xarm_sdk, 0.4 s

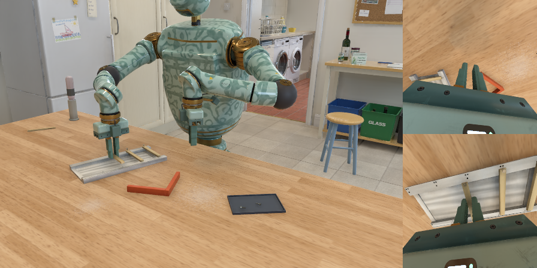R 574 -7 802, 0 1 -100, -96 27 0, 11. L 426 231 862, 0 0 -100, 64 77 0, 13. Base. Camera 1313 918 1286, -76 -56 -33, -59 80 1
right.set_servo_cartesian([574.3, -7.1, 802.4, 180.0, 0.5, -105.6])
right.set_gripper_position(84)
left.set_servo_cartesian([425.9, 231.1, 862.3, 180.0, -0.2, 140.0])
left.set_gripper_position(101)
base.move(0.0, 0.0, 0.0)

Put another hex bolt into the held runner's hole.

right.set_servo_cartesian([570.2, -9.7, 799.5, 180.0, 0.5, -105.7])
right.set_gripper_position(0)
